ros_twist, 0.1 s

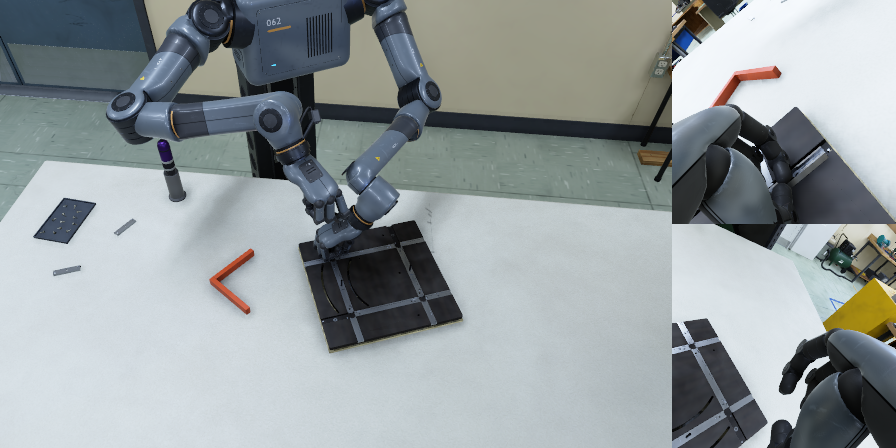R 608 -149 275, 0 0 -100, 95 32 0, 12, tips 17 26 108, 26 66 109, 6 44 75, -13 40 66. L 509 -86 18, 0 0 -100, 23 97 0, 0, tips 18 -37 107, 24 -51 108, 6 -44 70, -13 -40 63. Base. Camera 1340 -446 1087, -63 28 -73, 41 91 0

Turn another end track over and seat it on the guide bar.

right_twist: {linear: {x: 0.000, y: 0.000, z: 0.000}, angular: {x: 0.00, y: 0.00, z: 0.00}}
right_gripper: {position: 0.012}
right_thumb: {thumb_x: 0.000, thumb_y: 0.000, thumb_z: 0.000}
right_index: {index_x: 0.000, index_y: 0.000, index_z: 0.000}
right_middle: {middle_x: 0.000, middle_y: 0.000, middle_z: 0.000}
right_ring: {ring_x: 0.000, ring_y: 0.000, ring_z: 0.000}
left_twist: {linear: {x: 0.000, y: 0.000, z: 0.000}, angular: {x: 0.00, y: 0.00, z: 0.00}}
left_gripper: {position: 0.000}
left_thumb: {thumb_x: 0.000, thumb_y: 0.000, thumb_z: 0.000}
left_index: {index_x: 0.000, index_y: 0.000, index_z: 0.000}
left_middle: {middle_x: 0.000, middle_y: 0.000, middle_z: 0.000}
left_ring: {ring_x: 0.000, ring_y: 0.000, ring_z: 0.000}
cmd_vel: {linear: {x: 0.000, y: 0.000}, angular: {z: 0.00}}
